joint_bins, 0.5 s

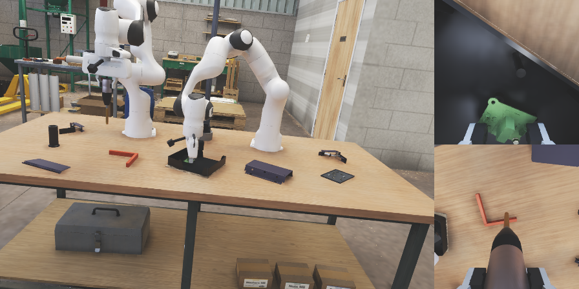R joints 18 -20 -21 139 -8 60 16, 499 -390 329, 0 0 -100, -24 -97 0, 37. L joints 87 40 -37 123 47 32 115, 429 -38 30, -1 0 -100, -99 -16 1, 35. Camera 1781 46 527, -95 2 -30, -1 99 10

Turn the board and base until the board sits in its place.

128 128 128 128 128 128 128 86 137 131 120 128 137 132 129 0
